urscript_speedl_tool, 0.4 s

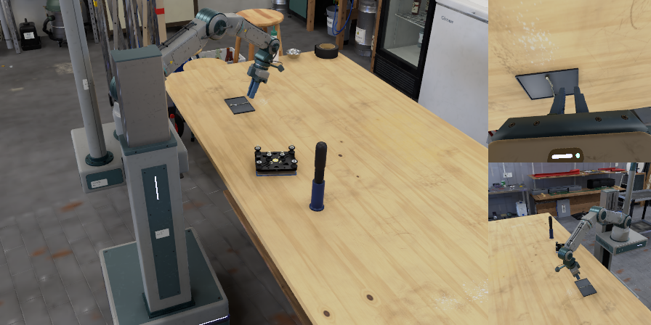R 17 938 2010, -35 92 -19, 33 -7 -94, 17. Base. Camera 1006, -1 54 84, 100 1 0

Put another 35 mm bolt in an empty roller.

speedl(in_tool([0.024, -0.101, 0.051, 0.03, -0.25, -0.24]), a=5)
rq_move(217)
set_base([0.000, 0.000, 0.000])
